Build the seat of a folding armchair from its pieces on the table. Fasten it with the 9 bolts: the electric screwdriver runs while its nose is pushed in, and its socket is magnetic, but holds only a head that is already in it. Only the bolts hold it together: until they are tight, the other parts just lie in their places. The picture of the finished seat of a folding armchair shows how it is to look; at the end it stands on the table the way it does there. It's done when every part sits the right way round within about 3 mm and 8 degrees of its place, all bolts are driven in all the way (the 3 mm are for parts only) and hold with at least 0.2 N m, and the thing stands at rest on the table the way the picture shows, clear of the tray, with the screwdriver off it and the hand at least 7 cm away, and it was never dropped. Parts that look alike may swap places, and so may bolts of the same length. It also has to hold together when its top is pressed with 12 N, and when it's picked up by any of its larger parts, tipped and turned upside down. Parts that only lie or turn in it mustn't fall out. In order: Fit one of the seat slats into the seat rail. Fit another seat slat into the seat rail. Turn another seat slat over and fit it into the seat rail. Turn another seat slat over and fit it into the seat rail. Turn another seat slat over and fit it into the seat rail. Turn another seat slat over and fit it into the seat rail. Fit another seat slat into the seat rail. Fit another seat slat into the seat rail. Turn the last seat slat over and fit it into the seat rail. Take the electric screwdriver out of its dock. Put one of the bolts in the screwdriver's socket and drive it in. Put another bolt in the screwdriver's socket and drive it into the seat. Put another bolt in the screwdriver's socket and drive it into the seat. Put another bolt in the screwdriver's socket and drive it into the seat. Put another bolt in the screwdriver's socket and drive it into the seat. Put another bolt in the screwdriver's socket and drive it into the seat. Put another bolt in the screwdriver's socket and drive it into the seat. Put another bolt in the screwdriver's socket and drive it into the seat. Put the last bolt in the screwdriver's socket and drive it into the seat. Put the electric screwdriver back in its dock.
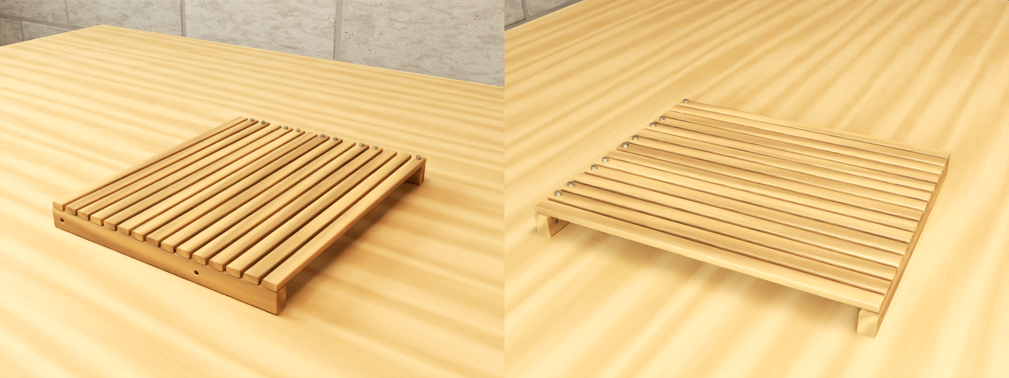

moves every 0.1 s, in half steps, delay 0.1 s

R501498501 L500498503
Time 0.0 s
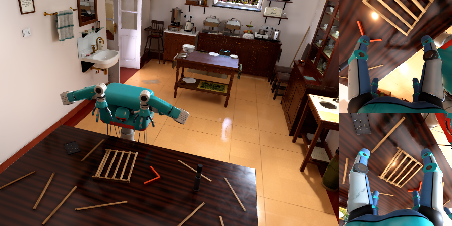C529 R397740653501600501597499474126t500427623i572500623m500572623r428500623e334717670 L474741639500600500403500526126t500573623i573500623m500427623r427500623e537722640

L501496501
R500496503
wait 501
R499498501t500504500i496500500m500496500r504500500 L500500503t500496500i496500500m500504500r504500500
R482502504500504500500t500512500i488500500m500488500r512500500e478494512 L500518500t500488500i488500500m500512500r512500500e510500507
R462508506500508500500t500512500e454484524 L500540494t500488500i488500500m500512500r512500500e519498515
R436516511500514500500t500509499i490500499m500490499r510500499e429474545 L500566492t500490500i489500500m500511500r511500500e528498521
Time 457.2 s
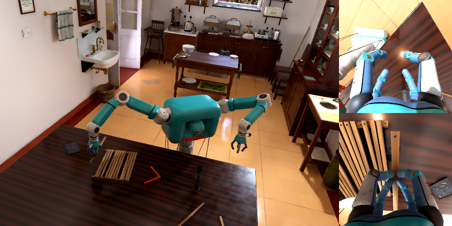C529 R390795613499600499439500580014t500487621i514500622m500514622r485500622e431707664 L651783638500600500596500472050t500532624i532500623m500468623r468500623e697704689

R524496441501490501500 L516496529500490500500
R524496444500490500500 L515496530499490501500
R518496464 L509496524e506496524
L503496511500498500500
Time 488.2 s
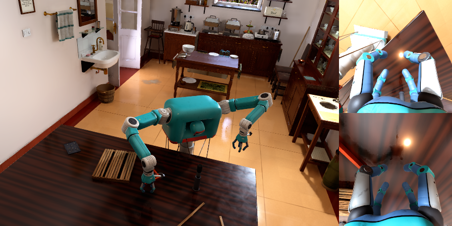C529 R492800543501600502433502426050t500468623i532500623m500531623r469500624e456726602 L655784642500600499598499478050t500532624i532500623m500468623r468500623e700703692

R584490449497456500500 Le500500500
R582492450499458499500e580516457
R569496460499464499500 Le500506503
R552488468497474500500e556504478
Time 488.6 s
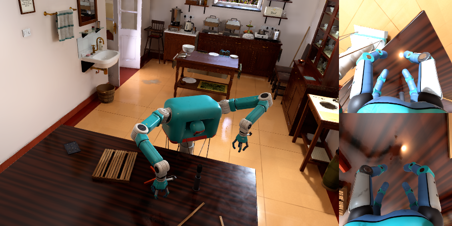C529 R511799532501600501461502408050t500468623i532500623m500531623r469500624e472730591 L655784642500600500598499478050t500532624i532500623m500468623r468500623e700703692

R526498487499486501500
R510490493
hold
hold
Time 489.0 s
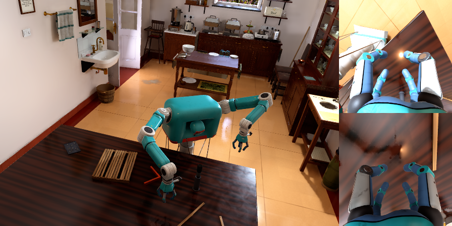C529 R518798527501600500473500404050t500468623i532500623m500531623r469500624e481730588 L655784642500600499598499478050t500532624i532500623m500468623r468500623e700703692

hold
hold
hold
R501496501500498500500 L500496503 B500500503
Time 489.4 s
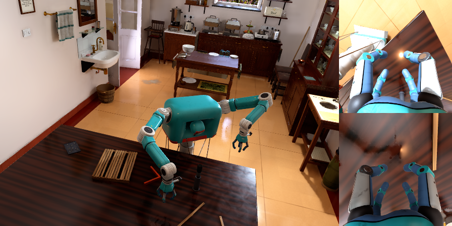C529 R518798527501600500473500404050t500468623i532500623m500531623r469500624e481731588 L655784642500600499598499478050t500532624i532500623m500468623r468500623e700703692

R513496499500496500500 L503496509500498500500 B498500513
R538496491500494500500 L512496522500494500500 B495500531
R567494489500490500500 L521496540500488500500 B493500548
R582494491500488500500 L526498547500486500500 B491502558
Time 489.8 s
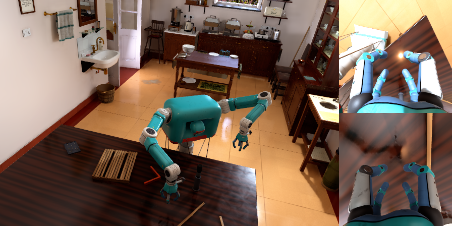C529 R528798525501600500479501402050t500468623i532500623m500531623r469500624e488731585 L657784648500600500599499484050t500532624i532500623m500468623r468500623e700703701

R575500495500488500500 L523500542500490500500 B491504563
R555498500499492499500 L515496533500492500500 B491505565
R531496504497496500500 L509496519 B492507560
R500496506499500501500 L506496503500500500500 B494510550
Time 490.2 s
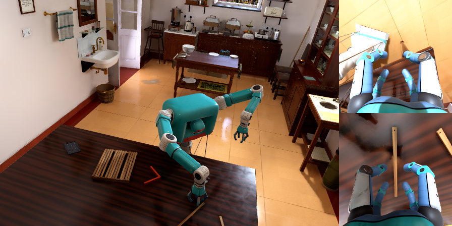C529 R569798525501600501503501400050t500468623i532500623m500531623r469500624e518734577 L664784676500600500600500508050t500532624i532500623m500468623r468500623e696705736

R472498502500506500500 L502498484500506500500 B496511534
R439500497501510499500 L497498465500510500500
R422498496501512499500e425482491 L491496456500514500500
R434494500500512500500 L493496463500512500500
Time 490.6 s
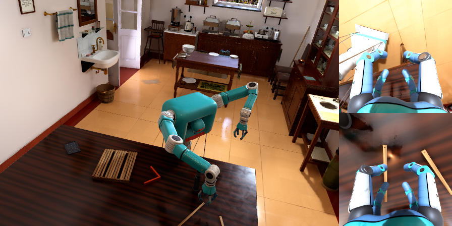C529 R578798527501600500509500400050t500468623i532500623m500531623r469500624e522733573 L666784683500600500599500514050t500532624i532500623m500468623r468500623e691705747

R455494502500508500500 L496496476499508499500
R474496502500504500500 L498498486
R487500501500502500500 L499498493500502500500
R493498501 L499498499
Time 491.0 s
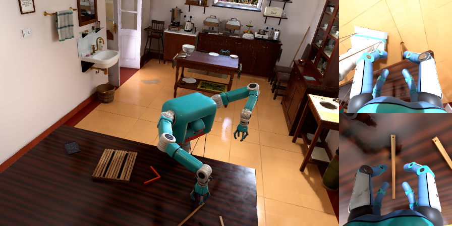C529 R568798527501600500503500400050t500468623i532500623m500531623r469500624e513730572 L665784677501600499600499508050t500532624i532500623m500468623r468500623e691704740

hold
hold
hold
B500500500
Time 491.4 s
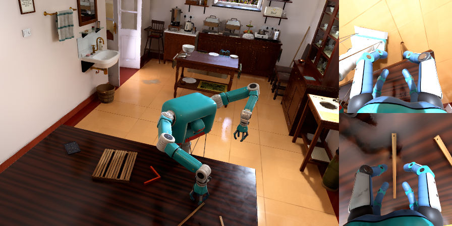C529 R568798527501600500503500400050t500468623i532500623m500531623r469500624e512730572 L665784677500600500600500508050t500532624i532500623m500468623r468500623e691704740

hold
L500498500
hold
hold
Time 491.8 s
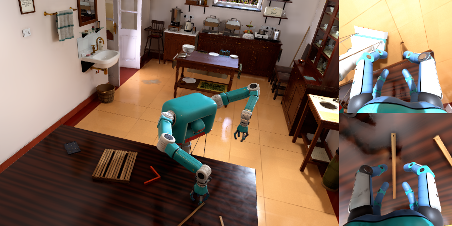C529 R568798526501600500503500400050t500468623i532500623m500531623r469500624e512730572 L665784677500600500600500508050t500532624i532500623m500468623r468500623e691704739

hold
hold
hold
hold
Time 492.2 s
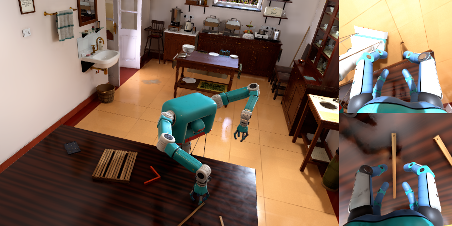C529 R568798527501600500503500400050t500468623i532500623m500531623r469500624e512730572 L665784677500600500600500508050t500532624i532500623m500468623r468500623e691704740

hold
hold
hold
hold
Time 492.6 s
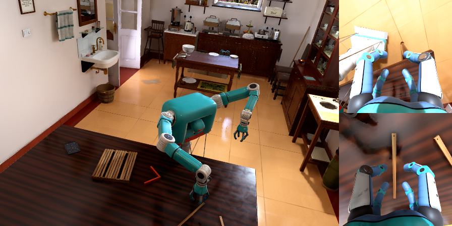C529 R568798527501600500503500400050t500468623i532500623m500531623r469500624e512730572 L665784677500600500600500508050t500532624i532500623m500468623r468500623e691704740

hold
hold
hold
hold
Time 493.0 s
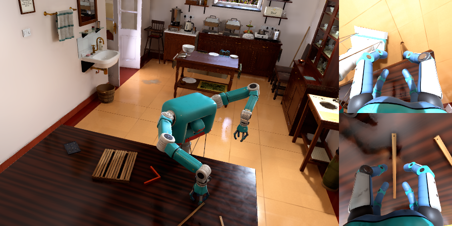C529 R568798527501600500503500400050t500468623i532500623m500531623r469500624e512730572 L665784677500600500600500508050t500532624i532500623m500468623r468500623e691704740

hold
hold
hold
hold
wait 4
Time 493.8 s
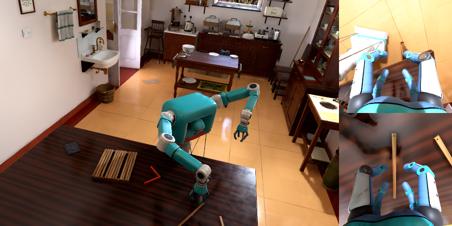C529 R568798527501600500503500400050t500468623i532500623m500531623r469500624e512730572 L665784677500600500600500508050t500532624i532500623m500468623r468500623e691704740

hold
hold
hold
hold
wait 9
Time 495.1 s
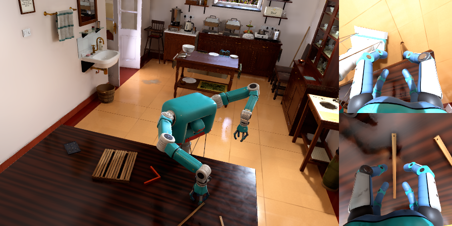C529 R568798527501600500503500400050t500468623i532500623m500531623r469500624e512730572 L665784677500600500600500508050t500532624i532500623m500468623r468500623e691704740

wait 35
R499504501
R498518504
R498538504
R498558507
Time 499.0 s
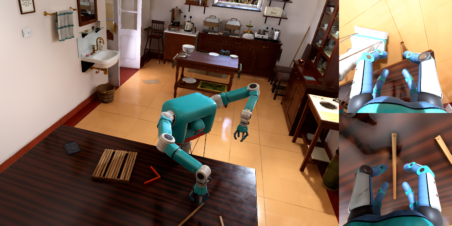C529 R568800527501600500503500400050t500468623i532500623m500531623r469500624e512731572 L665784677500600500600500508050t500532624i532500623m500468623r468500623e691704740

R497566506
R497562506
R498550504
R499534501
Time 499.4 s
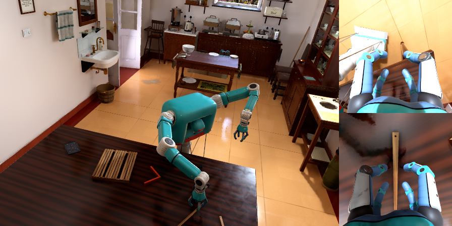C529 R567814528501600500503500400050t500468623i532500623m500531623r469500624e513739572 L665784677500600500600500508050t500532624i532500623m500468623r468500623e691704740

R500524500
R499522501
R499518501
hold
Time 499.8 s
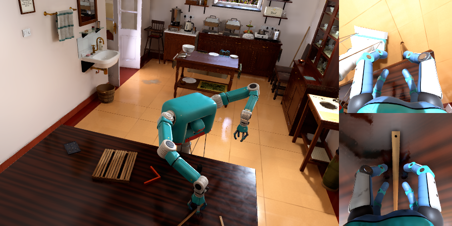C529 R567822528501600500503500400050t500468623i532500623m500531623r469500624e514743572 L665784677500600500600500508050t500532624i532500623m500468623r468500623e691704740

hold
hold
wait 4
R499498501
hold
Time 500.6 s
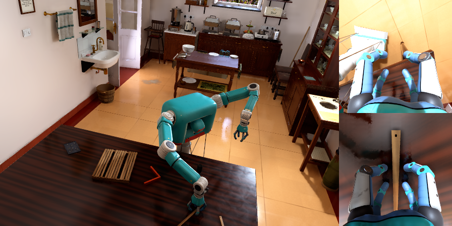C529 R567823528501600500503500400050t500468623i532500623m500531623r469500624e514744572 L665784677500600500600500508050t500532624i532500623m500468623r468500623e691704740

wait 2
R500498500t500509500i491500500m500491500r509500500
Rt500512500i488500500m500488500r513500500
R500498503t500513500i487500500m500487500r513500500
Ri492500499m500492499r508500499
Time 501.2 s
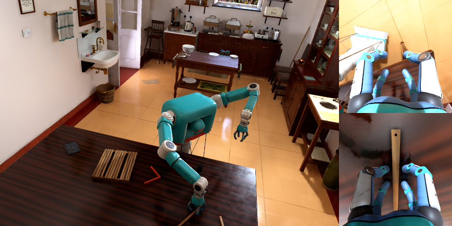C529 R567823528501600500503500400037t500476623i526500624m500525624r474500624e515744572 L665784677500600499600500508050t500532624i532500623m500468623r468500623e691704740

Rt500506497i491500496m500491496r510500496
Rt500512494i482500491m500482491r518500491
Rt500518490i475500486m500475486r524500486
R499498501t500515492i478500487m500478487
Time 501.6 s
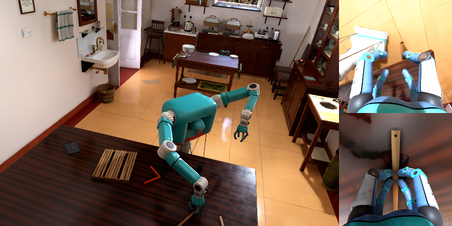C529 R567823528501600500503500400017t500486621i515500621m500515621r485500621e515744572 L665784677500600500600500508050t500532624i532500623m500468623r468500623e691704740

Ri477500486m500477486r523500486
Rt500514492
R499500501
hold
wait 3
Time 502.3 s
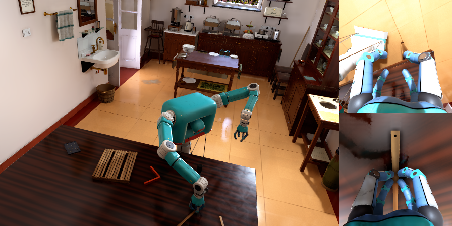C529 R567823528501600500503500400015t500487621i515500622m500515622r485500622e514744572 L665784677500600499600500508050t500532624i532500623m500468623r468500623e691704740

hold
R499498501
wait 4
Re480576511 L499496501
hold
R490500495499502501500
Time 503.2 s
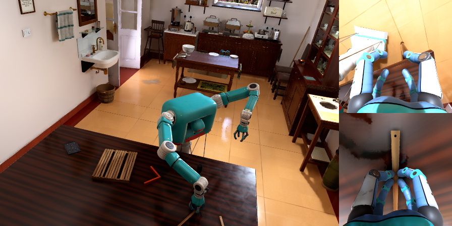C529 R568823529501600500504500400015t500487621i515500622m500515622r485500622e514747572 L665784677500600499600500508050t500532624i532500623m500468623r468500623e691704740

hold
hold
hold
hold
R499490499
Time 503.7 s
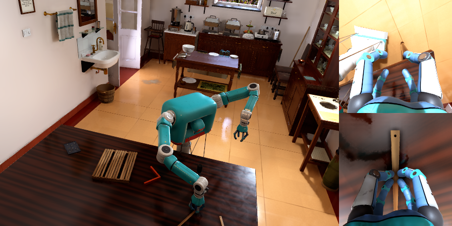C529 R567823528501600500503500400015t500487621i515500622m500515622r485500622e512754573 L665784677500600499600500508050t500532624i532500623m500468623r468500623e691704739

R499472499
R497454500
R494448503500502500500
R483454508500510500500
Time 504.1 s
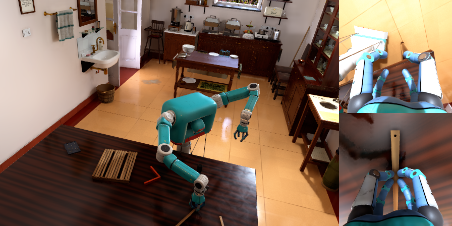C529 R567817528501600500503500400015t500487621i515500622m500515622r485500622e511751573 L665784677500600500600500508050t500532624i532500623m500468623r468500623e691704739

R464464515500518500500
R440474521500530500500
R419478527500544500500
R404482533500550500500
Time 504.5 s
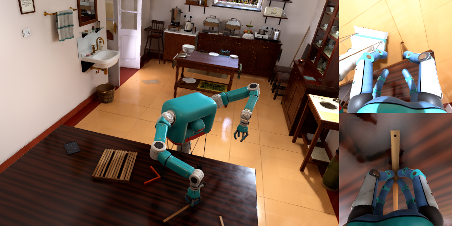C529 R557811531501600500485500401015t500487621i515500622m500515622r485500622e501747573 L665784677500600500600500508050t500532624i532500623m500468623r468500623e691704739

R400482534500552500500
R400484531501552501500e410460530
R400484531501552501500 Le500502500
R401484533500552500500e420456543
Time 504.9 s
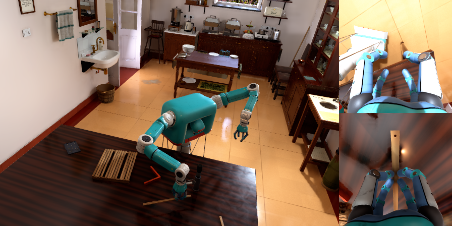C529 R536808538500600500449500414014t500487621i515500622m500515622r485500622e480740578 L665784677500600500600500508050t500532624i532500623m500468623r468500623e691705740

R399482532500552500500
R397488537503552500500
R401478533500552500500
R401478533500550500500
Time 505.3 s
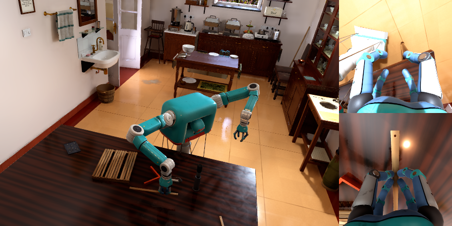C529 R514805545500600500419500441014t500487621i515500622m500515622r485500622e463729589 L665784677500600500600500508050t500532624i532500623m500468623r468500623e691704739

R400482531501550501500
R399484530501552501500
R397484531500552500500
R399482532500552500500
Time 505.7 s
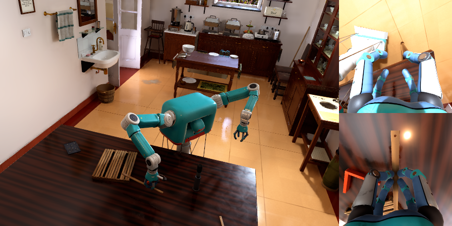C529 R492802551500600500403500476014t500487621i515500622m500515622r485500622e454716601 L665784677500600500600500508050t500532624i532500623m500468623r468500623e691704740

R402480530501552501500
R403480528501552501500e490458551
R403480531499550501500
R404482533499550501500
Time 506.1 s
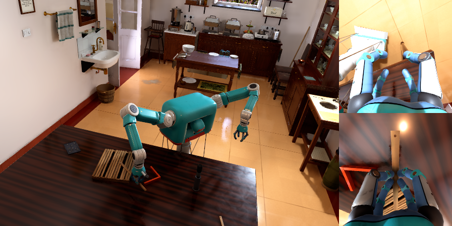C529 R473799557499600501401499511014t500487621i515500622m500515622r485500622e451704613 L665784677500600500600500508050t500532624i532500623m500468623r468500623e691704740

R406484531501550501500
R419486525501542501500
R440488518500530500500
R463492513500518500500
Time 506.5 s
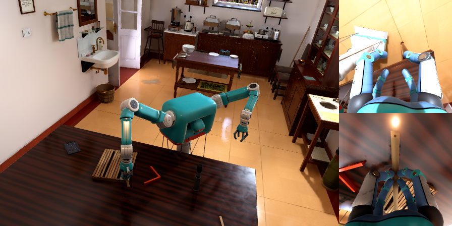C529 R452796563499600501412499547014t500487621i515500622m500515622r485500622e451698621 L665784677500600500600500508050t500532624i532500623m500468623r468500623e691705740

R484494507
hold
hold
hold
hold
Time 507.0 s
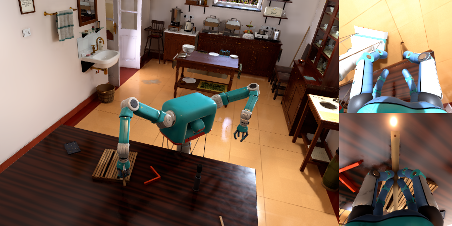C529 R449795565499600501415499552014t500487621i515500622m500515622r485500622e451697622 L665784677500600499600500508050t500532624i532500623m500468623r468500623e691705740

hold
R499498501 B500500497
R490496510500502500500 L497496494500502500500 B501500487
R471496525500508500500 L494496479500506500500 B502500469
R448498544500512500500 L487496460500512500500 B503499452
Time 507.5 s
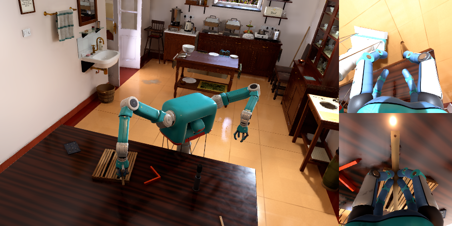C529 R444795568499600501416499555014t500487621i515500622m500515622r485500622e450697624 L664784673500600499600500504050t500532624i532500623m500468623r468500623e692704738

R440498553499512499500 L482498451500514500500 B503498441
R449498551499510499500 L480498456500510500500 B503497436
R465496536500508500500 L482496473500508500500 B504495437
R483496514e495504510 L489498488 B504493443
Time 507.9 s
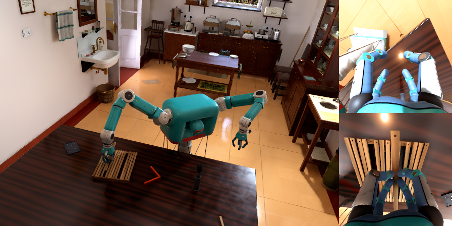C529 R415795602500600501433499575014t500487621i515500622m500515622r485500622e441694648 L654784646500600500598500479050t500532624i532500623m500468623r468500623e695704705

R499498487501498501500 L499498501500498500500 B503493455
R517496462500494500500 L509498521500492500500 B502492472
R531496440500490500500 L520498536500488500500 B500490489
R536498430500486500500 L523498539500488500500
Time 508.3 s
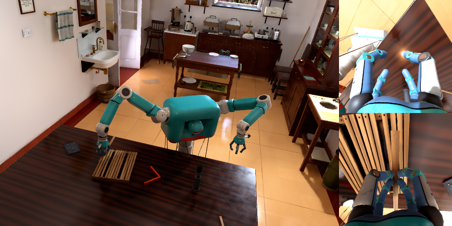C529 R406795614500600501441499581014t500487621i515500622m500515622r485500622e435696663 L649784636500600500595500470050t500532624i532500623m500468623r468500623e696704684

R529498443501488501500 L519496534497490500500
R518496467 L512496522499492499500
R509496483500498500500 L505496509500496500500
hold
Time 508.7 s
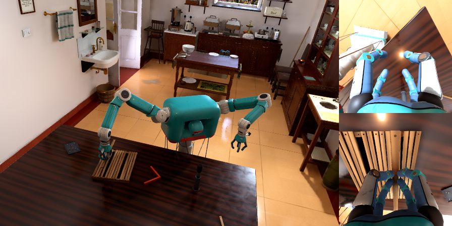C529 R412795603499600502436498577014t500487621i514500622m500515622r485500622e434698658 L652784642501600499597499476050t500532624i532500623m500468623r468500623e699705692

R501496499 L500496503
hold
hold
hold
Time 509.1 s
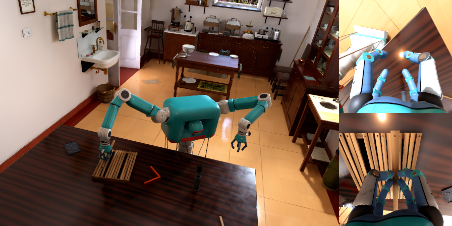C529 R412795603499600501435499576014t500487621i514500622m500515622r485500622e434699657 L653784642500600499597500476050t500532624i532500623m500468623r468500623e699705692

B500500500
hold
R500498500 L500498500
hold
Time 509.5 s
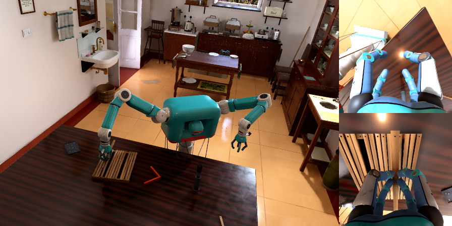C529 R412795602499600501436499576014t500487621i514500622m500515622r485500622e434699657 L653784642500600499597500476050t500532624i532500623m500468623r468500623e699705692

hold
hold
hold
hold
